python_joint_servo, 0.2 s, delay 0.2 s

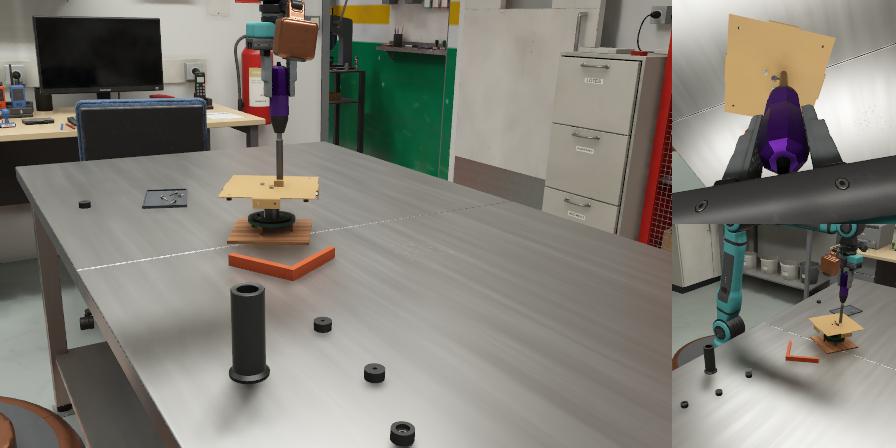R joints -2 4 87 0 88 98, 704 17 274, 0 0 -100, 99 -11 0, 34. Base. Camera 155 -1115 398, 49 82 -29, 86 -51 2
arm.servo_j([-0.028, 0.076, 1.520, -0.005, 1.544, 1.714])
arm.gripper.move(0.034)
base.move(0.000, 0.000, 0.000)

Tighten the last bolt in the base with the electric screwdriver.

arm.servo_j([-0.012, 0.076, 1.477, -0.005, 1.586, 1.698])
arm.gripper.move(0.024)
